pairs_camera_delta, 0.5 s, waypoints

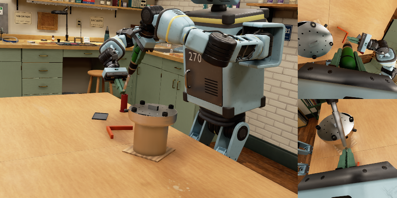R -121 -37 1568, 36 80 -48, -84 6 -54, 3. L -52 -171 1443, -33 72 62, -42 -70 59, 35. Base. Camera 572, 8 -97 -24

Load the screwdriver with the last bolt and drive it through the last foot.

R: position x=+3 y=-7 z=-5 grip=+1 | L: position x=+0 y=-1 z=+0 rotation rx=+0.1 ry=+0.0 rz=+0.1 grip=-10 | base forward=+0 left=+0 turn_left=+0.0
